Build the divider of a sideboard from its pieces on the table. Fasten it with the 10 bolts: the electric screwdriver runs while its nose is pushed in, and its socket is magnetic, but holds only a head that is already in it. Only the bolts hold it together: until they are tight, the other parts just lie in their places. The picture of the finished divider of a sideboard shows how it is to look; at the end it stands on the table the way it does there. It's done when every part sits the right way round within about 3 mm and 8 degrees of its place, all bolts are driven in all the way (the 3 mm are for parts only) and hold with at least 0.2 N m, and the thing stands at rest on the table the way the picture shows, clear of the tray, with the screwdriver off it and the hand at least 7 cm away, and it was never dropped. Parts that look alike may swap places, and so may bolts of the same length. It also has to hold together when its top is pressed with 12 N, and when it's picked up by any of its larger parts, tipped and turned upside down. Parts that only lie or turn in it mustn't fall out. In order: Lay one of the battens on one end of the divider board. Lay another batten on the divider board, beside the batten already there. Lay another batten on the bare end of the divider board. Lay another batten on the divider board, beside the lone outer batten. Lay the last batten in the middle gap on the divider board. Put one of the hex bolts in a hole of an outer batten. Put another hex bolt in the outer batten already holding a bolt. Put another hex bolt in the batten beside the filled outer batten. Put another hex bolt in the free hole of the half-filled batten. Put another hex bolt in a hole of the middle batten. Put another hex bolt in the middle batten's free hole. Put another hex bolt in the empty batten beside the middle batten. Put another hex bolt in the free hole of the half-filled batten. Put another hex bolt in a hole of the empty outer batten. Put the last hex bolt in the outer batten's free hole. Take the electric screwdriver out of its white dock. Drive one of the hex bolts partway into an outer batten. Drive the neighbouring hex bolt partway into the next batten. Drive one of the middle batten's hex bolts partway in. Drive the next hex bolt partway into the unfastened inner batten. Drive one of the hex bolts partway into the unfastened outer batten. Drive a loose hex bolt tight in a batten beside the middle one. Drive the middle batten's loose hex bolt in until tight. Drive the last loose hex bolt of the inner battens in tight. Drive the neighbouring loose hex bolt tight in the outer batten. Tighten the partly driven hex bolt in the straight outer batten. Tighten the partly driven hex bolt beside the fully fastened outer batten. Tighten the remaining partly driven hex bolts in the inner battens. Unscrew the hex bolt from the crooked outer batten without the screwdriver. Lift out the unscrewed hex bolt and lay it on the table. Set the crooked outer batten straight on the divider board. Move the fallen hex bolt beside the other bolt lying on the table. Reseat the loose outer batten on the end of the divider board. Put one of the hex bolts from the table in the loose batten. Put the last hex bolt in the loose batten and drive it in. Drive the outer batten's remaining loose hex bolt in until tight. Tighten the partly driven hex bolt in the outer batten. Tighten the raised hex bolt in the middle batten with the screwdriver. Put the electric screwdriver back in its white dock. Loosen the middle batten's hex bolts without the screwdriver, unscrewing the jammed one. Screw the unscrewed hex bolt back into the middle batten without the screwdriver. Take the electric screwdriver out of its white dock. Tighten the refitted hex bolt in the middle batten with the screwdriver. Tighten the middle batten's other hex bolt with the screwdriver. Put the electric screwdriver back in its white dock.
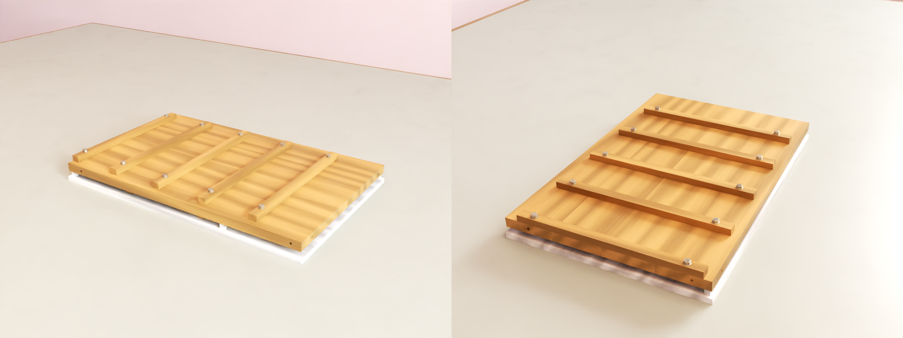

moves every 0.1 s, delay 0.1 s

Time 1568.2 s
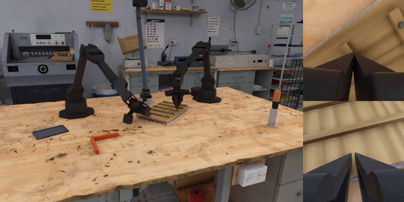C517 R502612540557562554567504426004 L543612565505600497404504472000

hold
hold
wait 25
R503491498 L497491498498500502514
R503487498499500497500 L497487497498500502507
R504482498498500497500 L496482497497499503510
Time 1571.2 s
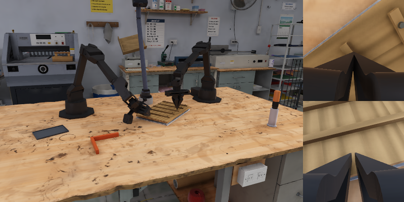C517 R502612540557562554567504426004 L543612565505600497404504472000

R504478498 L496479497
R504474498 L495475497497499503506
R504471498498499496500 L495474497
R504470499 L494476497
R504471499 L494479497
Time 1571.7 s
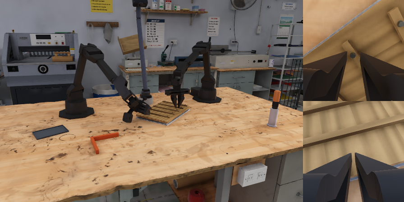C517 R502610540556562554567505426004 L543611565505600497404504471014

R504474498498499496500
R505477498 L495482497
hold
hold
hold
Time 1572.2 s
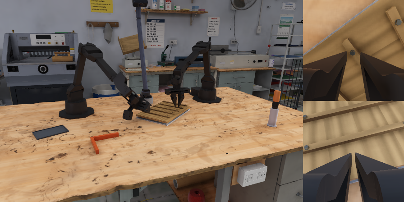C517 R502606541556562555567505426004 L543609566505600497404504471014

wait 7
R504483498
R503491498499500497500
R502500499499500498500
R502506499
R502511499
R502512499500501499500
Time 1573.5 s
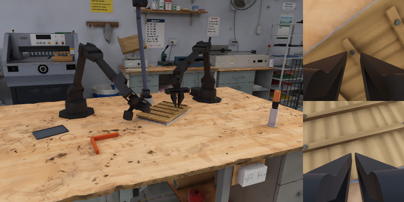C517 R502608541556562555568503427004 L543609566505600497404504471014

R502509499
R502505499
R501503499
R500502499500501500500
R499503499
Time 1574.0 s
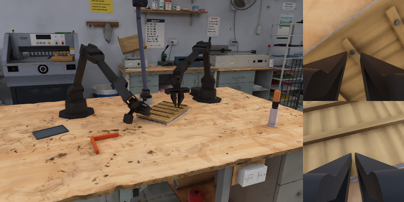C517 R502611541556562555568504427004 L543609566505600497404504471014

R498505499499501501500
R497507499499500502500
R496509500
R495510500499500503500
hold
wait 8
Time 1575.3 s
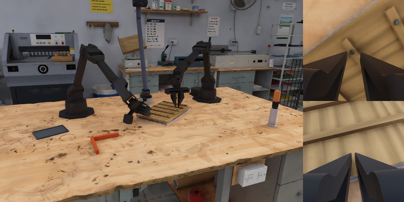C517 R502612540557562554567504426004 L543609565505600497404504471014

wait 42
L497489498498500502500
L499497499499500501500
L501503500500500501503
L502507499500501500500
L502508498500501500496
L502507498
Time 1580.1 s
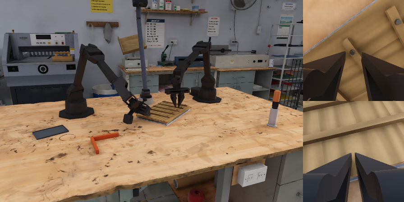C517 R502612540557562554567504426004 L543610566505600497404504472017

L501505498
L501504498
L500503498
L500502498
L500500498499500501503
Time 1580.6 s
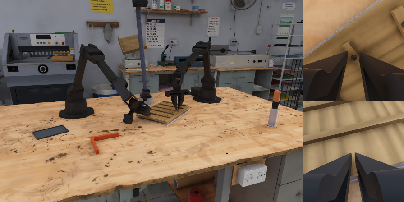C517 R502612540557562554567504426004 L543613566505600498404505472013

L499495497
L498492497498500502496
hold
hold
hold
